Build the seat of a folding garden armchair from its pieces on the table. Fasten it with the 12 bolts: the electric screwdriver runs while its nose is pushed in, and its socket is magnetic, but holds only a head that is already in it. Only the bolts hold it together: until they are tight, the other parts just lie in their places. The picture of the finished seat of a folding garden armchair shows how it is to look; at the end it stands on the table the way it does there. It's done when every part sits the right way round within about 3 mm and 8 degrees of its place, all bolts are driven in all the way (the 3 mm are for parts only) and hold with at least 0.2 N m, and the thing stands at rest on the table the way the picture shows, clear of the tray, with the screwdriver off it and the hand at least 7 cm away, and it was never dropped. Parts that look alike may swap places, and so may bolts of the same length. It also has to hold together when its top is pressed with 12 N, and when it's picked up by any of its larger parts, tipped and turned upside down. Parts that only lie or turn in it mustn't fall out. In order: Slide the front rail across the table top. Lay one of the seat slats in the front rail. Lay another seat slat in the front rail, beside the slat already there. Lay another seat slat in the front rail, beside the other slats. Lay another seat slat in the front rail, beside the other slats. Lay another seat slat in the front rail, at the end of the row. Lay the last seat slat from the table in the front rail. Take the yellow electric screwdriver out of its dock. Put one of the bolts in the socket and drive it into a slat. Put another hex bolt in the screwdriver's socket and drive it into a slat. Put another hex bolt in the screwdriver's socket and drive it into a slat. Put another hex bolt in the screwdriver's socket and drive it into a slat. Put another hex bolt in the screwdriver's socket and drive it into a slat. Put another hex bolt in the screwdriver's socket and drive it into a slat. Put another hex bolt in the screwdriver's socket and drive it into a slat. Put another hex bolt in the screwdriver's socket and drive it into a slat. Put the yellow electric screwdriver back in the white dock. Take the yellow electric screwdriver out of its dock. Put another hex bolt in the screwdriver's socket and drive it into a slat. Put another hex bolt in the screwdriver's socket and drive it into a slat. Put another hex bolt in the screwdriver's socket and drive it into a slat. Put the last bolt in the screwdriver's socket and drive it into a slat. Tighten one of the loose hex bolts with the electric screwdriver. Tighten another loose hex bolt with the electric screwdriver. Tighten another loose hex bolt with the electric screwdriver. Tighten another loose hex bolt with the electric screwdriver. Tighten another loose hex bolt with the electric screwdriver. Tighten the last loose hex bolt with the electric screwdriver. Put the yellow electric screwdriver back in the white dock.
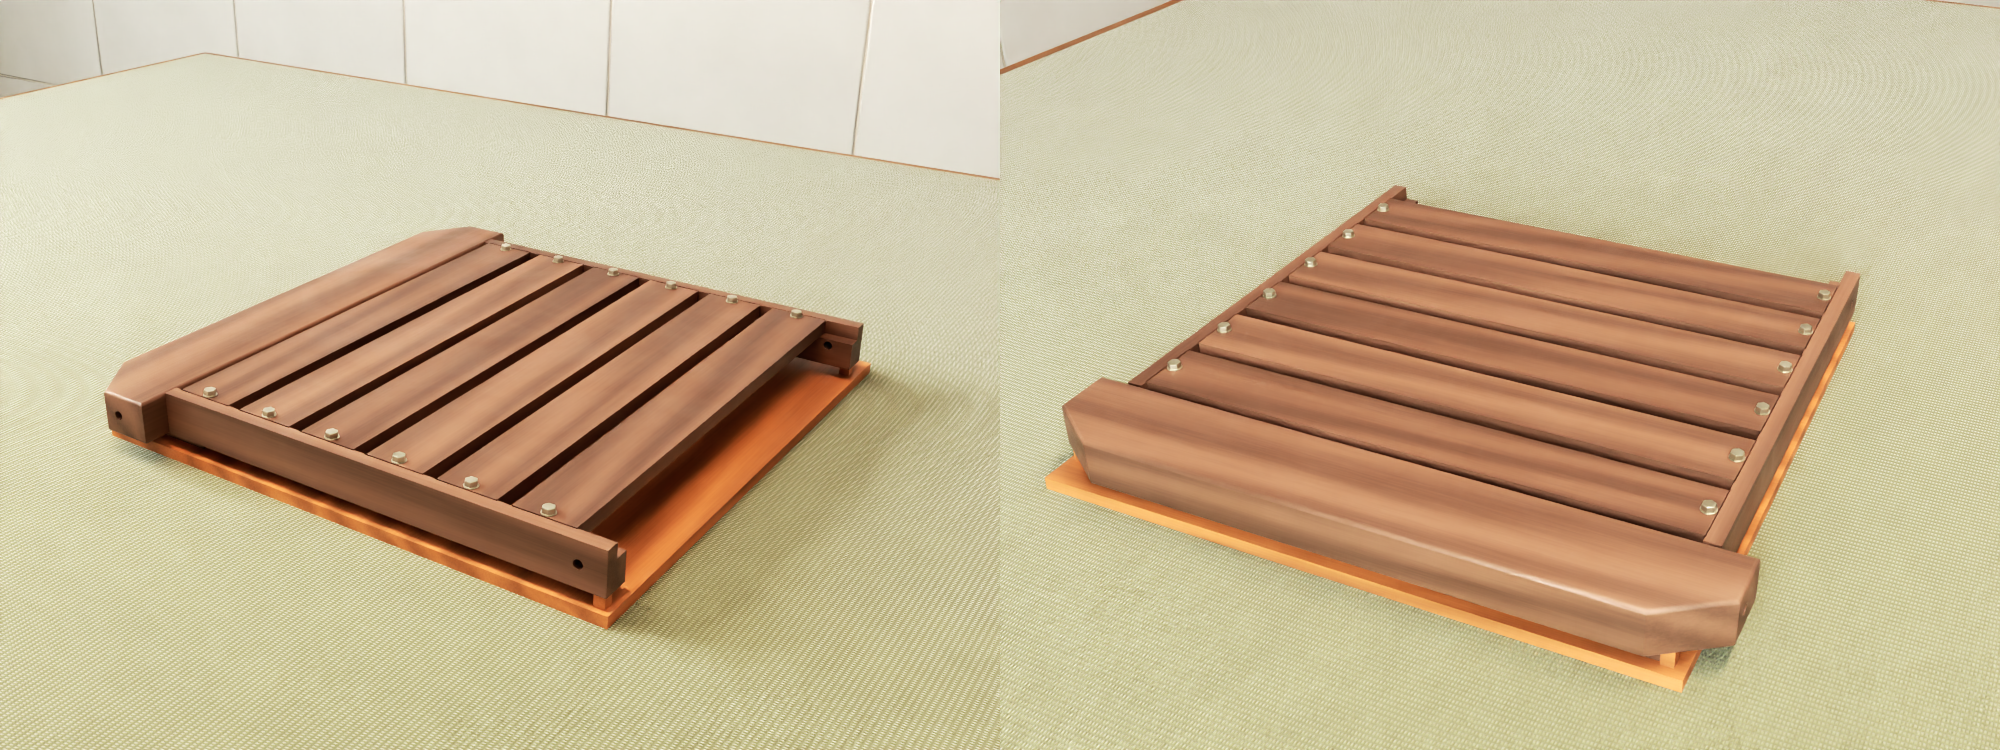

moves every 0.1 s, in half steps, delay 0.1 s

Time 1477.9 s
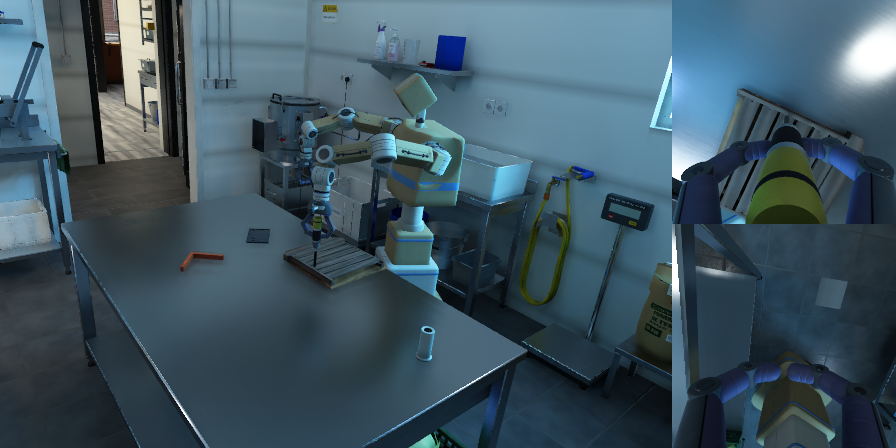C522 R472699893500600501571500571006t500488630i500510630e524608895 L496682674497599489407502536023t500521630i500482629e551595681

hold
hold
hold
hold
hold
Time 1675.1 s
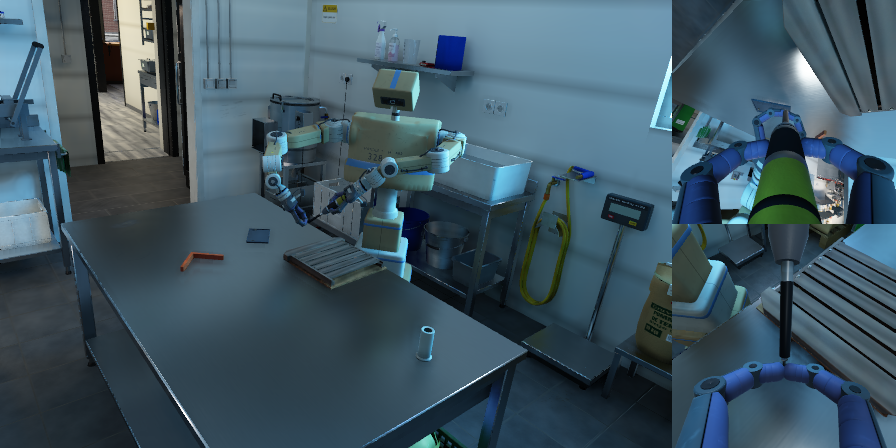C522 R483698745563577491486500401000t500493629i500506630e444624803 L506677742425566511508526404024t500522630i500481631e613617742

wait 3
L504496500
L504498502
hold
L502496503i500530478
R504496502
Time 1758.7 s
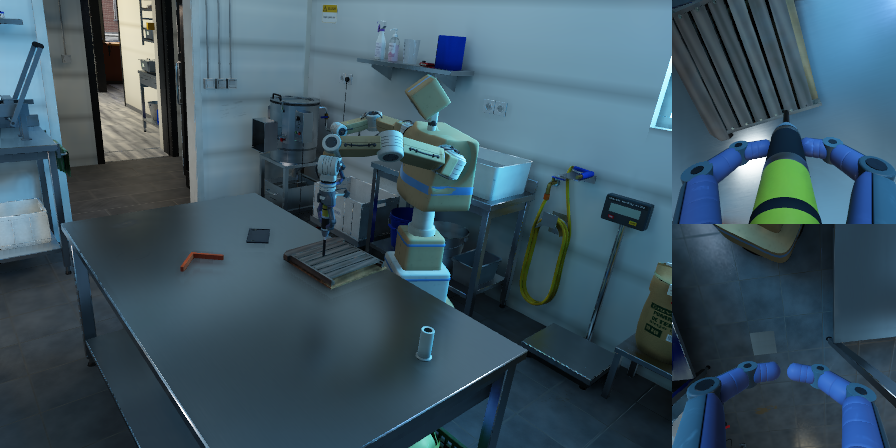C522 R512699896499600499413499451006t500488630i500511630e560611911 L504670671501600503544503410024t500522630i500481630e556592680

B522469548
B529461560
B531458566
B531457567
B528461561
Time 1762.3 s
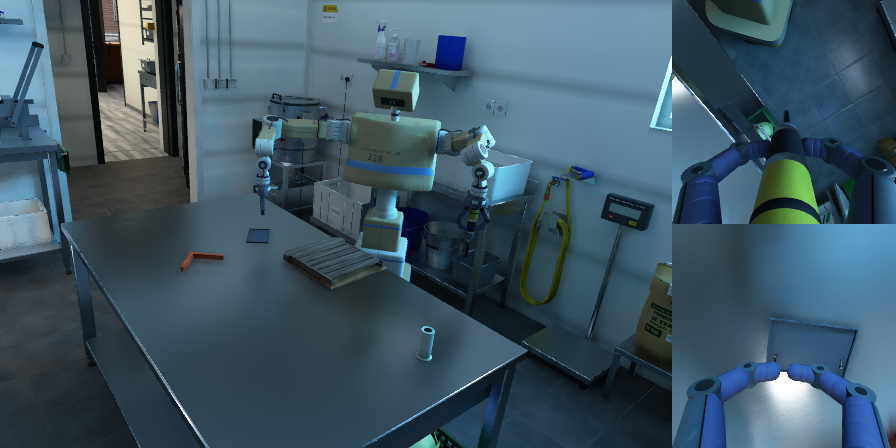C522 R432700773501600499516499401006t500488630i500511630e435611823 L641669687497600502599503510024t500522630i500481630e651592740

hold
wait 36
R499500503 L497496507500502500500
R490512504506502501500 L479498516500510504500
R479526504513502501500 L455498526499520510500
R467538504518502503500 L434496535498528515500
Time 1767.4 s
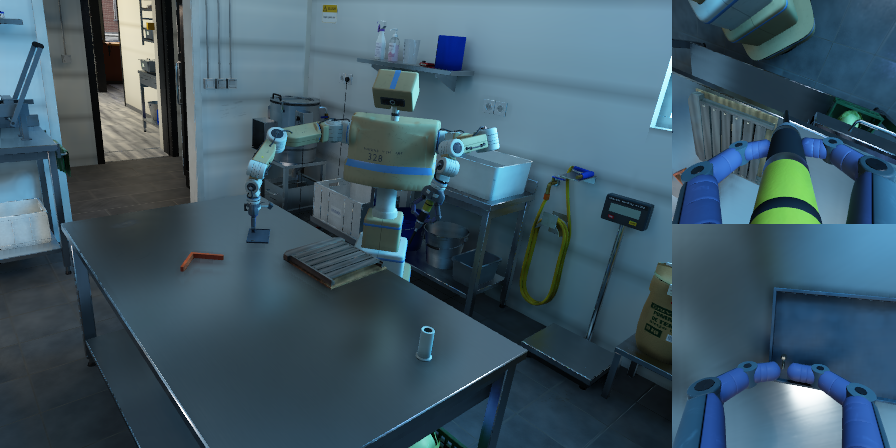C522 R422720774499599516513516402006t500488630i500511630e443621804 L594670708468595505579530446024t500522630i500481630e657592741

L410496545488536522500
L411494540487534520500
L410496538485534521500
L413496539485534521500e465512494
L416496539483534522500
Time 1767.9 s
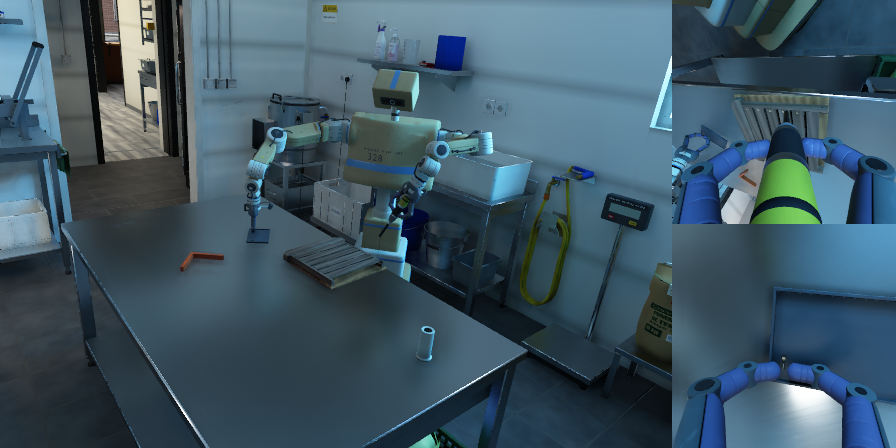C522 R422720774498599516513516402006t500488630i500511630e442621804 L572669717455589507555534423024t500522630i500481630e651597739

R504494502 L414496540481532522500
L416496539481530522500
L416498539481530522500
L416498539478530521500
L416498539478528521500
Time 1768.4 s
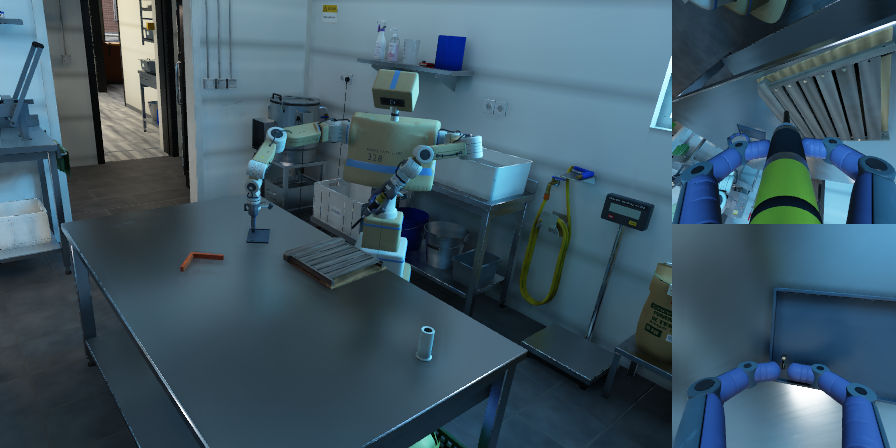C522 R422720774498599516513516402006t500488630i500511630e442621804 L546669728440579510519527406024t500522630i500481630e641601737

L413496541476528522500e444518505
Re505500490 L417496541476526522500
L425496538477524519500
L441494530480518517500
L462502522486512511500
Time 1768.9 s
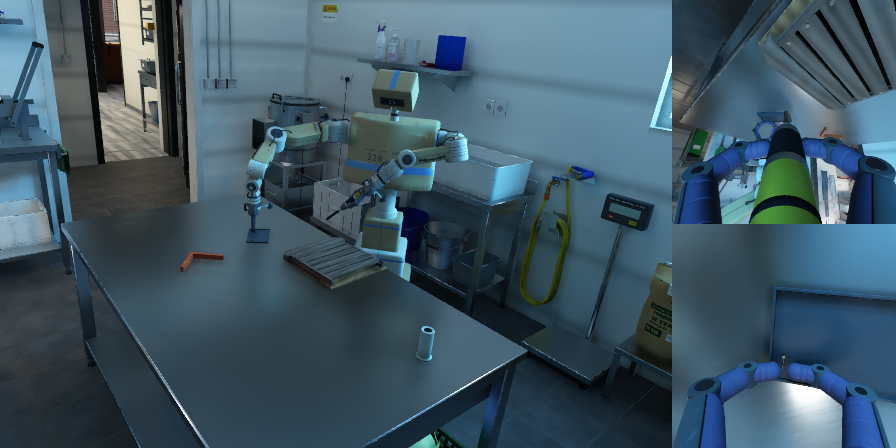C522 R422720774498599516513516402006t500488630i500511630e442620804 L523669739428569511492508401024t500522630i500481630e628604739

L480496510493506507500
hold
hold
hold
hold
hold
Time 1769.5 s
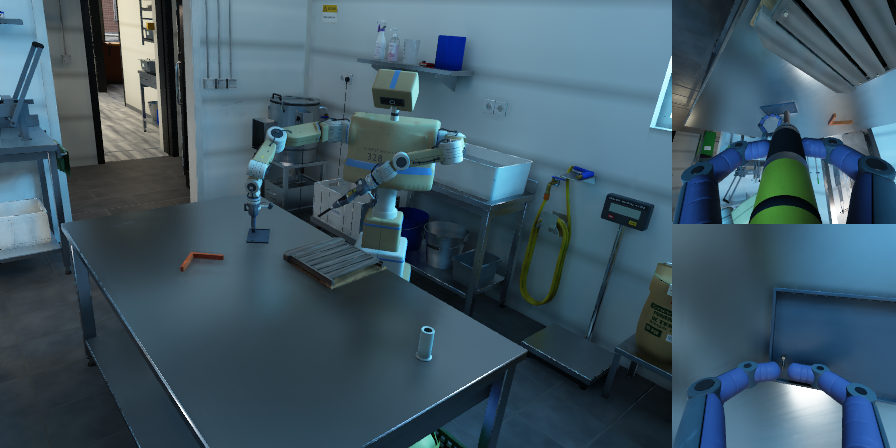C522 R422720774498599516513516402006t500488630i500511630e442620804 L518669742425566512486501401024t500522630i500481630e624607739

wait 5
R503500501
R502502499
R502504499
R501502502
R502500503
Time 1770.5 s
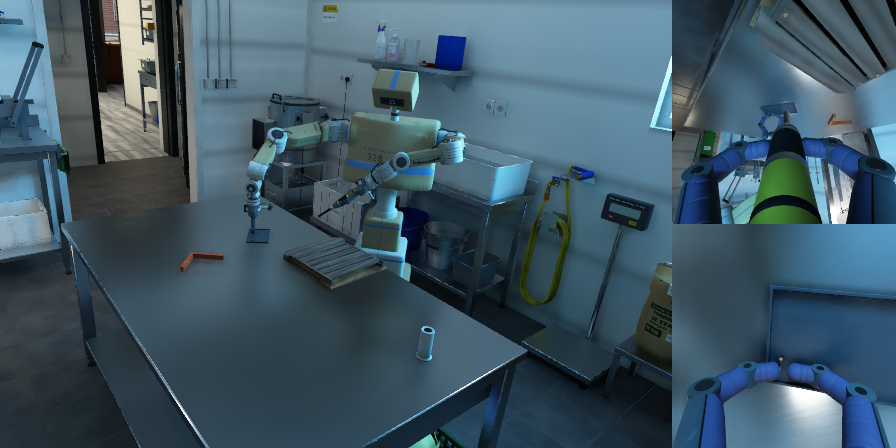C522 R422721774499599516513516402006t500488630i500510630e443621803 L518669741425566512486502401024t500522630i500481630e624607739

Rt500504500i500498501
R504500502t500505500i500496501
R504500500t500505500
R504498500t500504500i500496501
R504498500t500500499i500500501
R504498500500500500500t500502498i500497498
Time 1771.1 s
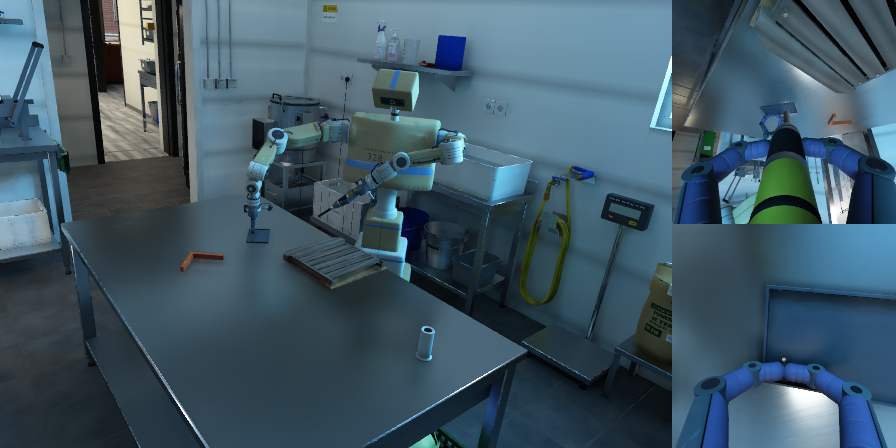C522 R422722773498599516513516402000t500493631i500507630e443622802 L518669741425566512486502401024t500522630i500481630e624607739

R504498500494500499500
R504498500490500499500t500504498i500496498
R504498500487500499500
R503498498487500499500 L504496502
R503498498487500499500
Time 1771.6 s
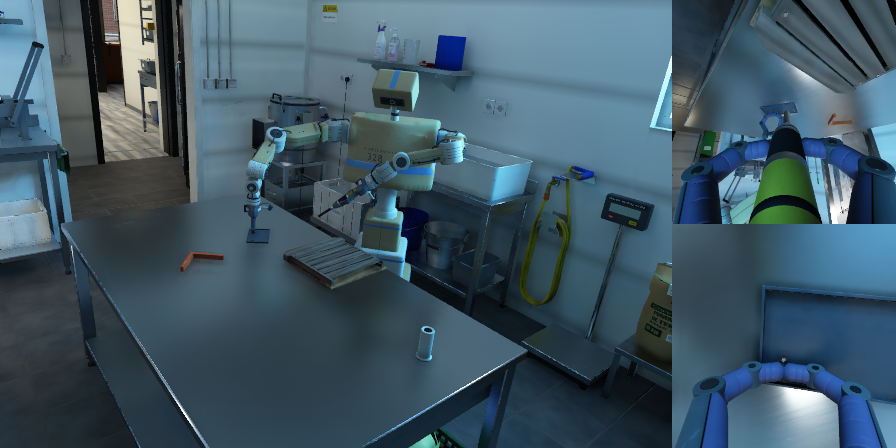C522 R422722772499599510513510401000t500492630i500506630e441621806 L517669742425566512486502401024t500522630i500481630e624607739

R504498495486500497500
R503498498486500497500i500496498
R502498499t500501499i500498499
R503498501496500500500t500499500i500501500
Rt500497500i500503500
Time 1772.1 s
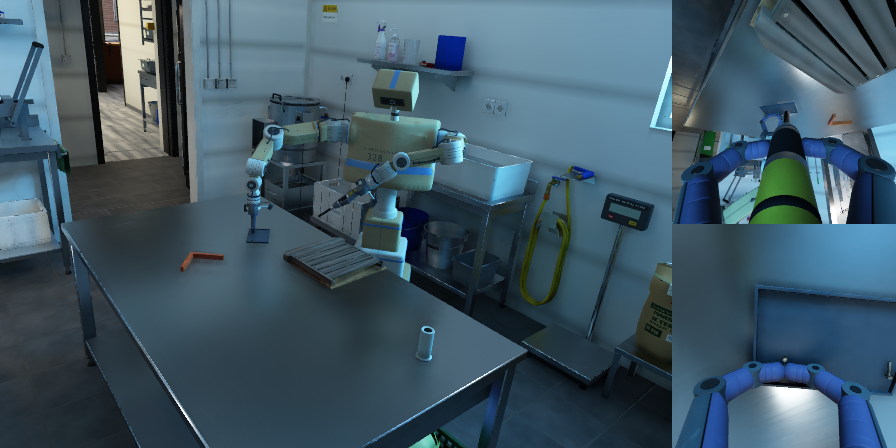C522 R422722771501600500513500401000t500493630i500507630e438620813 L518669741425566512486502401024t500522630i500481630e624607739

hold
hold
Rt500503501i500497501
Rt500504501
Ri500496501
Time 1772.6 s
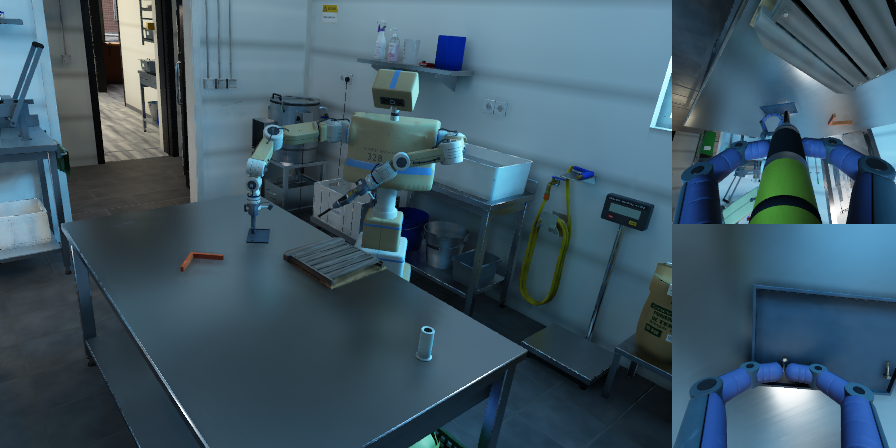C522 R422722770501600499513499401002t500491629i500509630e438620813 L518669741425566512486502401024t500522630i500481630e624607739

Rt500500499i500499499
Rt500502498i500496497
hold
Ri500495498
hold
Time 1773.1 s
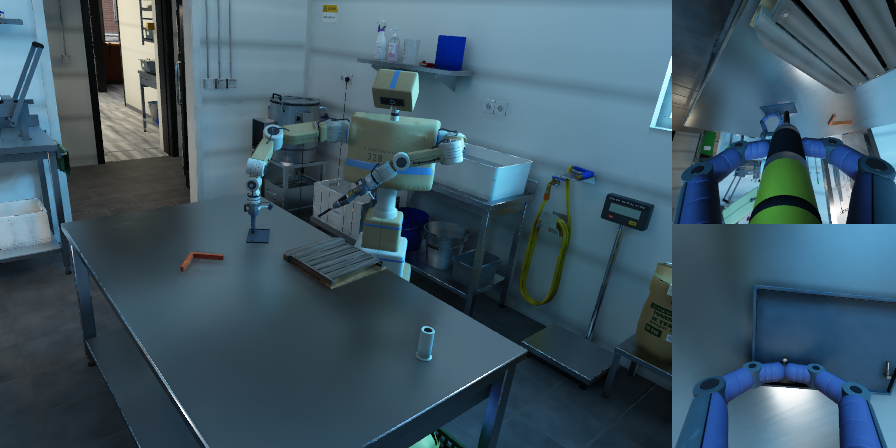C522 R422722770501600499513499401000t500493629i500507630e438620813 L518669741425566512486502401024t500522630i500481630e624607739

hold
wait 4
Re506572517
hold
R499494513
R497490514
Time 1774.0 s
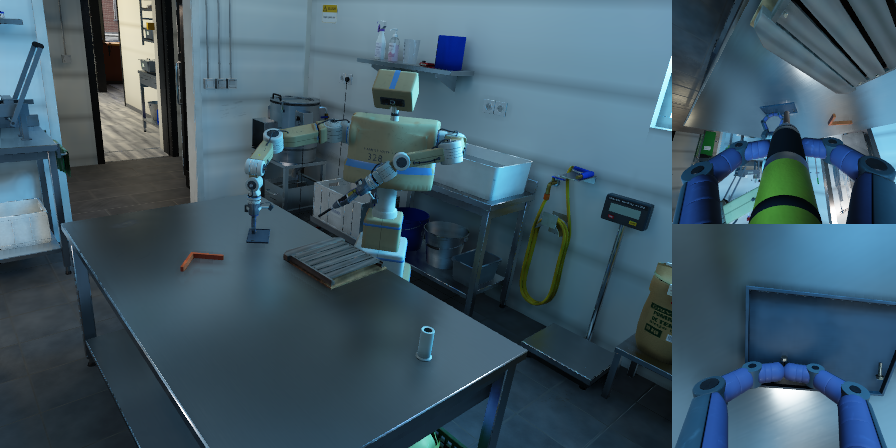C522 R423722769500600498513498401000t500493630i500506630e439627815 L518669741425566512486502401024t500522630i500481630e624607739

R502480503
R506474501
R504474502
R501476502
R501484502
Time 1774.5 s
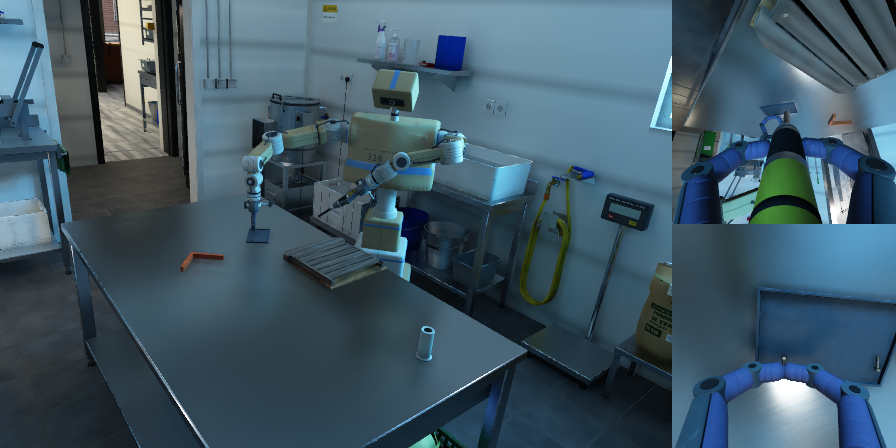C522 R423718771500600499513499401000t500493630i500506630e438627818 L518669741425566512486502401024t500522630i500481630e624607739

hold
hold
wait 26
R510488501501502497500
R523470495499504491500
R539454487498504485500e500480488
